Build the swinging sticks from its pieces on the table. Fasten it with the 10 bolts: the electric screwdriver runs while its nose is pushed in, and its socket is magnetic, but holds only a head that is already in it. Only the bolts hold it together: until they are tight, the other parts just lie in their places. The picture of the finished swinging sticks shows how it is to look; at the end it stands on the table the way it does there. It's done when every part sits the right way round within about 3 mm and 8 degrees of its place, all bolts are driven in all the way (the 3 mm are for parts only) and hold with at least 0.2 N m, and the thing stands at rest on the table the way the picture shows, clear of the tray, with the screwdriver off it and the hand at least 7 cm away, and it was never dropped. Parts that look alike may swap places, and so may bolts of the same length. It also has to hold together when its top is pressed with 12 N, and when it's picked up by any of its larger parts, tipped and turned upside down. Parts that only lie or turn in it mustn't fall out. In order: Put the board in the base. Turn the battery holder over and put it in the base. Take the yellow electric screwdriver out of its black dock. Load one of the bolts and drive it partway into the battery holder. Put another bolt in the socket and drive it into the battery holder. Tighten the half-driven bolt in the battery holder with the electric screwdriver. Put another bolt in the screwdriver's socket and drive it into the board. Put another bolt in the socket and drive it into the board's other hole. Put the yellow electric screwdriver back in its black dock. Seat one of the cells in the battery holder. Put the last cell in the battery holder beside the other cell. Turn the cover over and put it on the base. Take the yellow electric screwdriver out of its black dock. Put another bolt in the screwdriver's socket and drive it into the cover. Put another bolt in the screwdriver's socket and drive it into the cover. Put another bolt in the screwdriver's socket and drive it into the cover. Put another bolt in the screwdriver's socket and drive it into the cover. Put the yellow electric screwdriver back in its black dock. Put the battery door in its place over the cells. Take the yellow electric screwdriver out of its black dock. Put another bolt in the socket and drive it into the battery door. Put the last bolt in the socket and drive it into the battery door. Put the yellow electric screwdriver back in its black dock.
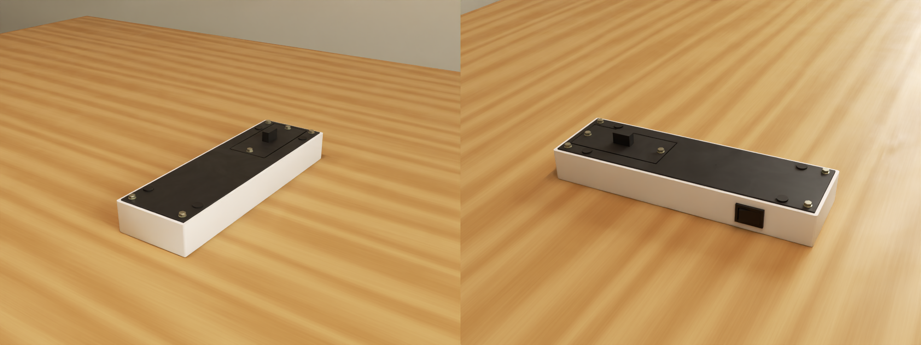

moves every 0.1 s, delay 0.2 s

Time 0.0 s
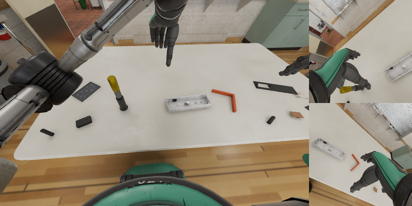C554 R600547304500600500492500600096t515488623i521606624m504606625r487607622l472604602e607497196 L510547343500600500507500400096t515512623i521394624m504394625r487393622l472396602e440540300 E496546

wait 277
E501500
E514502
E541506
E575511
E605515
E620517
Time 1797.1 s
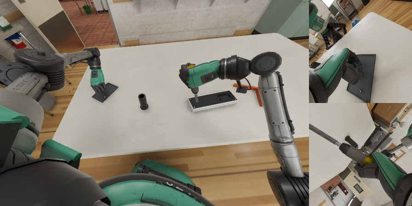C555 R523566335457526586422538450000t536563603i520536570m506535569r491532563l477532559e584587241 L408618360500600496489504599000t517460606i519447608m507457571r490459563l479460557e416542311 E520546

L500499498500496500500
L500498497500493500500
Rr499512491l501507489 L499496496500489500500
L499494495500485500500
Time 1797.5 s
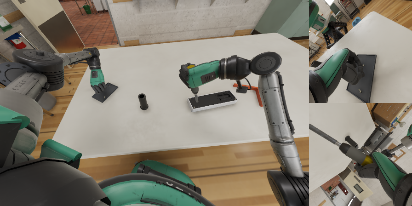C555 R523566335457526586422538450000t536563603i520536570m506535569r491532563l477532559e584587241 L408618360501600496485504599000t518460606i519447608m507457571r490459563l479460557e416542311 E520546

L500494494500482499500
L500494493500481499500
L499494493500480500500
Rr498512491 L500494493500480500500
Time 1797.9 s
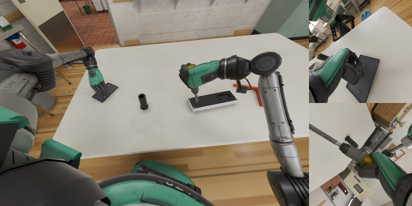C555 R523566335457526586422538450000t536563603i520536570m506535569r491532563l478532559e584587241 L408616358501600496468504595000t518460606i519447608m507457571r490459563l479460557e411540309 E520546

Ri501508485m499510488 L500496493500480499500
L500499493500480499500
L500502493500480499500
Rt498503499l500507490 L500504493500480499500
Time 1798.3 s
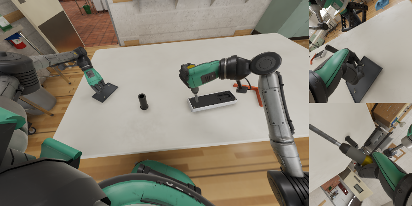C555 R523566335457526586422538450000t536563603i520536570m505535569r491532563l478532559e584587241 L408614355503600497440504580000t518460606i519447608m507457571r490459563l479460557e403538304 E520546

L500505493500480499500
L500505494500481500500t500499500
Rt498504498m500510488 L499505494500482500500
L499507494500485499500
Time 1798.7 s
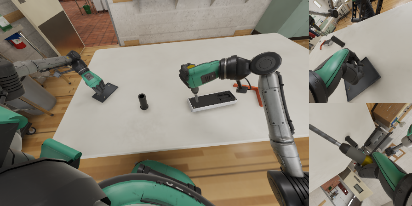C555 R523566335457526586422538450000t535563603i520536570m505535569r491532563l478532559e584587241 L408616353504600497420505560000t518460606i519447608m507457571r490459563l479460557e395537298 E520546

L499509495500488499500
Rt498505497 L500510497500492500500
L500510499500496500500
Rt497505497m501510488 L500509500
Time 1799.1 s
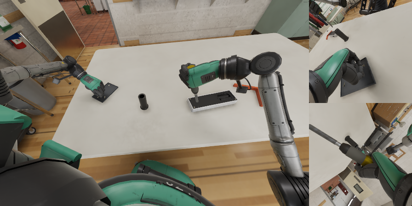C555 R523566335457526586422538450000t535564603i520536570m505535569r491532563l478532559e584587241 L408619351505600498410505543000t518460606i519447608m507457571r490459563l479460557e390537292 E520546

Rt497505497 L500506500
hold
Rt499504498
Rt500502499r499512491
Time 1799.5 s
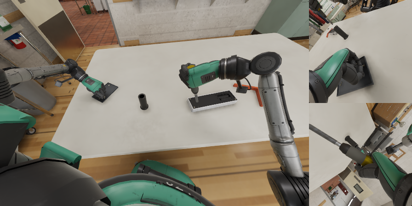C555 R523566335457526586422538450000t535564603i519536570m506535569r491532563l478532559e584587241 L408623351505600498409505541000t518460606i519447608m507457571r490459563l479460557e391538293 E520546

Ri502508485 L500500500
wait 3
Rt499502499m500510489
L500500499
L500501499
L500502499
Rl499507490
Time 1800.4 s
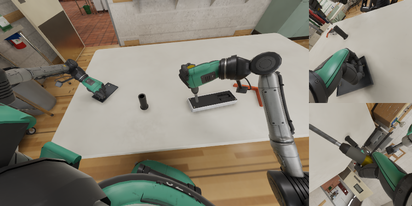C555 R523566335457526586422538450000t536563603i520536570m506536569r491532563l478532559e584587241 L408623351505600498409505541000t518460606i519447608m507457571r490459563l479460557e391538293 E520546

hold
L500500500
Rl500507490 Lt499498499
Rm499510488
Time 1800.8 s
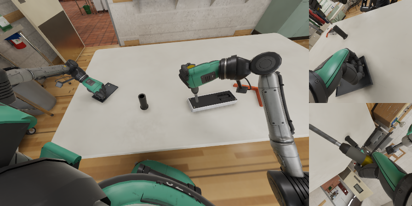C555 R523566335457526586422538450000t536563603i520536570m506536569r491532563l477532559e584587241 L408624351505600498409505541000t518460606i519447608m507457571r490459563l479460557e391539293 E520546

hold
Ri501508485 Lt500499500
hold
Rm500510488 Lt501500500i500501500
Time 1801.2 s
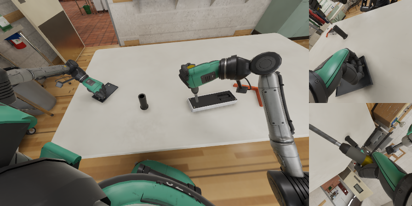C555 R523566335457526586422538450000t536563603i520536570m505536569r491532563l477532559e584587241 L408624351505600498409505541000t517460606i519447608m507457571r490459563l479460557e391539293 E520546

Rt498503498 Lt500501500i500499500
Lt500502500i500498500
Lt500503500i500497500
Rt498504498 Lt500504500i500496500
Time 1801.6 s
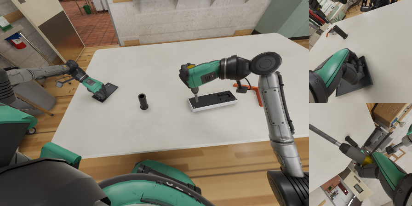C555 R523566335457526586422538450000t536563603i520536570m505536569r491532563l477532559e584587241 L408624351505600498409505541000t517461606i519447608m507457571r490459563l479460557e391539293 E520546

Rl501507490 Lt500507501i499494500m500500501r500500501l500500501
Lt500507500m500500502r500500502l500500502
Rt498505497m501510488 Lt500506501
Lt501504500m500500502r500500502
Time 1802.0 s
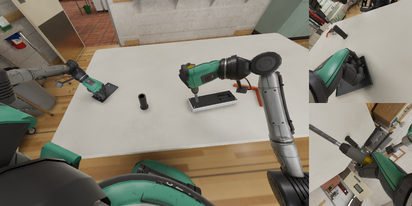C555 R523566335457526586422538450000t535564603i520536571m505536569r491532563l478532559e584587241 L408624351505600498409505541001t517466606i519442608m506457571r490459563l479460557e391539293 E520546

Ll500501501
Rt497505497 Lr500501501
hold
Lt500499500
Rt499502499 Lm500499501
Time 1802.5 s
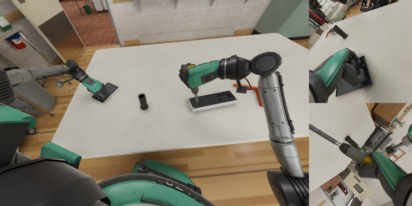C555 R523566335457526586422538450000t534564602i519536571m506536569r491532563l478532559e584587241 L408624351505600498409505541006t518470606i518440608m507457574r490460566l478461559e391539293 E520546

Rt500501499i502508485 Lt500498500
Rl500507489
Rm500509487
Rt499502499
hold
Lt500499501
L500498500t499499501
L500497500
L500494500
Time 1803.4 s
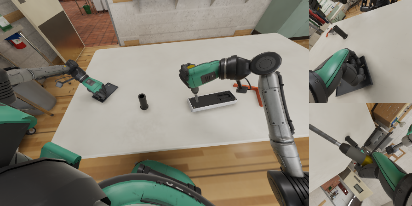C555 R523566335457526586422538450000t536563602i520536570m506535569r491532563l478532559e584587241 L408624351505600498409505541005t518468606i518440608m507456574r490460566l478461559e391539293 E520546

L500490499
Rl499507490 L500486499
Rm499510488 L500485499t501499499
L500488500501500501500
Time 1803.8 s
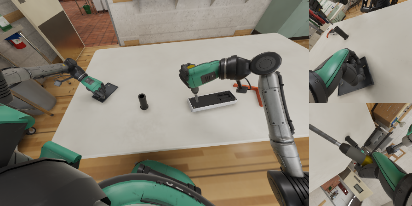C555 R523566335457526586422538450000t536563602i520536570m506535569r491532563l478532559e584587241 L408621351504600498409505541004t517467607i518440608m507456574r490460566l478461559e390538292 E520546

Rl500507490 Lt500498500i500501500
Rm500510488 L500500500500500501500t500499499i500502499m500500499
L500504500t500496498i501505498m500500497r500499498l500500498
Lt501493496i501507496r500500497l501500497
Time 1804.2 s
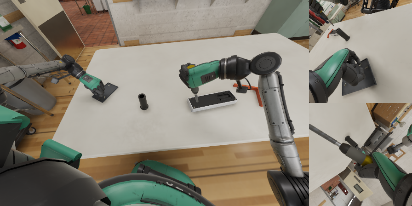C555 R523566335457526586422538450000t536563602i520536570m505535569r491532563l477532559e584587241 L408617351504600499409504542003t517466606i518440608m507456574r490460566l478461559e389536290 E520546

Lt501494498i501506498m500500497r500500497
Lt500503502i500497502m500500502r500500502l500500502
Li499495503r500500502l500500502
Ri501508485r500512491 Li499495502
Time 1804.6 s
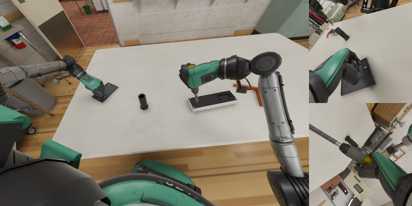C555 R523566335457526586422538450000t536563602i520536570m505535569r491532563l477532559e584587241 L408618351503600498409504542000t518460603i519446605m507456571r490460563l479461557e389537291 E520546

Lr500500501l500500501
hold
Rl501507490
Rt498503499
Rm501510488r499512491
Rt498504499
Rt498504498
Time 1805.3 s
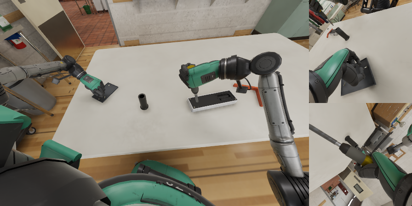C555 R523566335457526586422538450000t535563603i520536570m505535569r491532563l478532559e584587241 L408618351503600498409504542002t518465606i518441608m507456574r490460566l478461560e389537291 E520546

hold
Rt498505497m500510488r498512491
hold
Rt498505497
hold
Rt498506497l500507490
Rt498506496
hold
Rt497506496
hold
hold
Ri502508485
Rt498506496
Rt498505497
Rt499502499
Rt500501499l499507490
Rt500501499
Rr499512491
Rm499510488
hold
hold
Rl500507489
Rm500510488
hold
hold
Rl501507489
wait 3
Rm501510488
L500500499500501500500
L499502499500504500500
Rl500507490 L499505498500507500500
L499508498500511500500
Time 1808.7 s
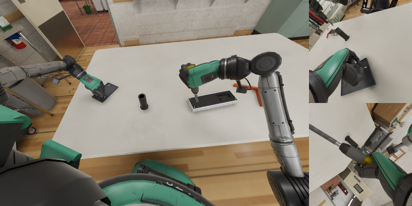C555 R523566335457526586422538450000t536563602i520536570m506535569r491532563l478532559e584587241 L408618351503600498410504542002t518465606i518441608m507456574r490460566l478461560e389537291 E520546

L499510497500513500500
Rm500510488 L499509499500510500500e509501510
L499507499
hold
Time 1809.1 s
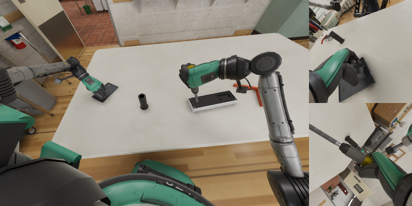C555 R523566335457526586422538450000t536563602i520536570m506535569r491532563l478532559e584587241 L408621350503600498416504554002t518465606i518441608m507456574r490460566l478461560e392538294 E520546

hold
hold
Ri501508485
hold
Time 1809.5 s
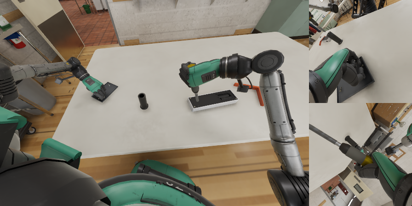C554 R525568334458526587422538451000t536563602i520536570m506535569r491532563l478532559e585590241 L410625351503600498419504558002t518465606i518441608m507456574r490460566l478461560e395541297 E520546

hold
L500500500
Rt498503499 L500501500
L500502500
Rt498504499m499510488 L500502500
Rt498504498 L500502500
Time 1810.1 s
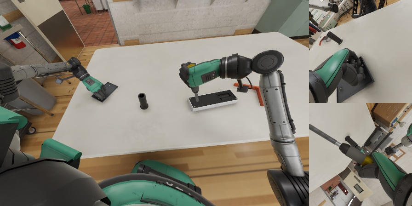C555 R520566331457526587422538450000t535563603i520536570m506535569r491532563l478532559e581588238 L405624348503600497418504558002t518465606i518441608m507456574r490460566l478461560e391539294 E520546

L500503499
Rt498505497 L500499500
L500499499
Rt497505497
Rm500510489l499507490
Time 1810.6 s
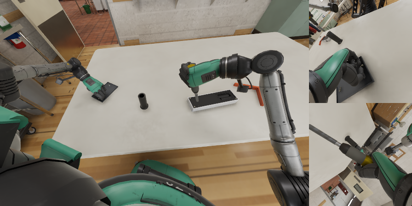C554 R525568334458526587421538451000t535564603i520536570m505535569r491532563l478532559e585590241 L410626352503600498419504558002t518465606i518441607m507456574r490460566l478461560e396541298 E520546

Rt497506496
Rt499503498
Rt500502499l500507490
Rt500501499m501510488
Rt499502499
hold
Rt499503498 Lt499500501
Rt498504498 Lt500495500i501504500
hold
Rt498504498 Li500505500
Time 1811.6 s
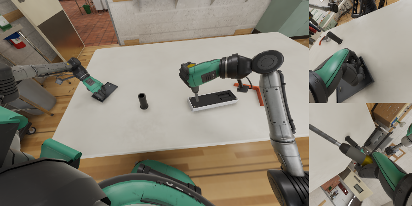C555 R520566331457526587422538450000t535563603i520536570m506536569r491532563l477532559e581588238 L405624348503600498418504558002t517465606i518441608m507456574r490460566l478461560e391539294 E520546

Li500505500
Rt498505498m500510488
Rt498505497l501507490 Lt500498500
L499500500t500500499i500501499r500500499l500500499
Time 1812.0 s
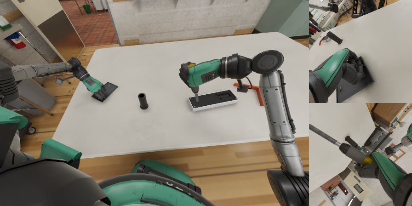C555 R520566331457526587422538450000t535564603i520536570m506536569r491532563l477532559e581588238 L405624348503600497418504558000t518461606i519447608m507456574r490460566l478461560e391539294 E520546

Ri502508485 Lm500500498r500500498l501499498
Rt498505497
Rt499503498 Lt500498500i500501500m500500497r500500498
Rt499502499 Lt500498500l500500499
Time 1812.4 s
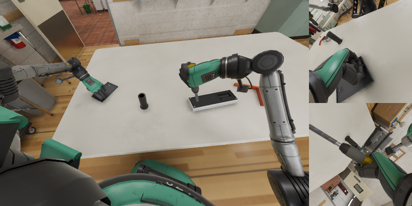C555 R520566331457526587422538450000t535564602i520536571m506536569r491532563l478532559e581588238 L405624348503600497418504558000t518461606i519447607m507456573r490460565l479461558e391539294 E520546

Rt499501499
Lr500499499
Rr500512491l500507490
hold
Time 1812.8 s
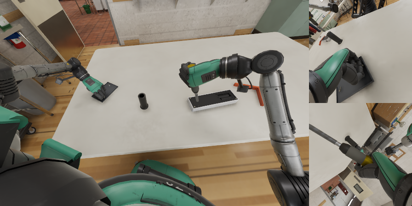C555 R520566331457526587422538450000t535563603i520536570m506536569r491532563l478532559e581588238 L405624348503600497418504558000t518461606i519447608m507456571r490460563l479460557e391539294 E520546

L500498500
L500496500
L500492500
Rr499512491 L500488499i500502499
L500487499
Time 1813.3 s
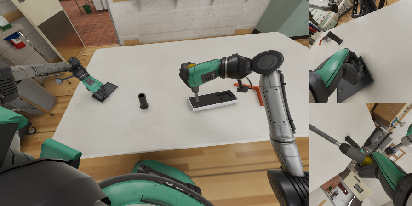C555 R520566331457526587422538450000t535563602i520536570m506536569r491532563l478532559e581588238 L405623348503600497418504558000t518461606i519447608m507456571r490459563l479460557e390538294 E520546

Rm499509487 L500490499
Rr498511491 L500494500
hold
hold
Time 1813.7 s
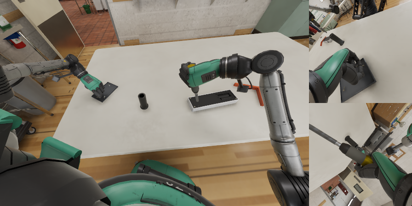C555 R520566331457526587422538450000t535563602i520536570m505535569r491532563l478532559e581588238 L405619348503600498418504558000t518461606i519448608m507456570r490459563l479460557e389537292 E520546

hold
Rm500510488
hold
hold
Rl499507490
hold
Rm501510488
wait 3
Ri501508486l500507489
hold
Rm500510488r500512491
R499497499l501507489 L500498500
R498492499499500501500t499503499 L501496499
R496485499499499502500 L503492499499500500500
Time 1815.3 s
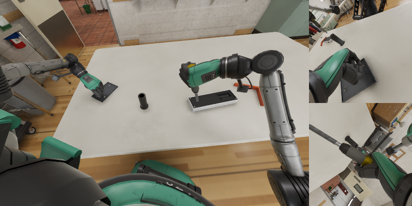C555 R520566331457526587422538450000t535563602i520536570m506535569r491532563l477532559e581588238 L405619348503600498418504558000t518461606i519448608m507456570r490459563l479460557e389537292 E520546

R493474498499499503500t498504499 L507488498496498499500
R491464497498499505500 L513485497493496498500
R488456496498499506500t498504498r499512492l500507490 L520484495489494497500
R487452497498498507500 L525484493487492497500
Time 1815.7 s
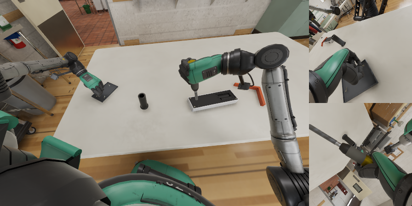C555 R519561331456525586421535450000t535563603i520536570m506535569r491532563l478532559e580586241 L406616347503600495418505557000t518461606i519448608m507456570r490459563l479460557e388536292 E520546

R486450497498498507500t498505497 L527485492485491496500
R486450497498498507500t499503498r498512491e500477524 L528485492484490496500
R486450496498498507500t499502499e504475522 L529486492484490496500
R487450496498498508500e509470520 L529485492484491496500
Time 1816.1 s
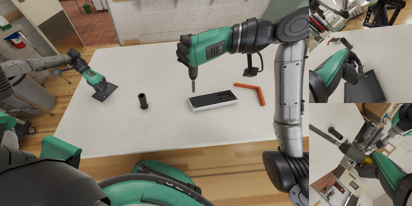C555 R514545330452523585419527448000t535563603i520536571m506535569r491532563l478532559e578580250 L414610345507598482414515548000t518461606i519448608m507456570r490459563l479460557e390536293 E520546

R487450496498498508500t499502498e506471519 L529485492484491495500
R488449496498499508500t499503498e504470519 L529485493484490495500
R486450496498498507500e503468518 L529486492484490496500
R486453496498498507500t498504498e503468516 L529486492484490496500
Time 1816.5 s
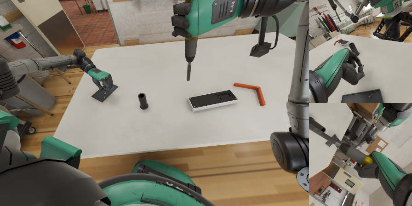C555 R508522329448520583418516445000t535563603i520536570m506535569r491532563l478532559e580569259 L428603341518590460409531529000t518461606i519448608m507456570r490459563l479460557e392536295 E520546

R487457496499498506500e505469512 L529485491484490495500
R490465497499499506500e504475509 L529485491484490495500
R493474498t498505497e503481505 L528485491484491496500
R495484498499500502500m499510488 L529485491485491496500
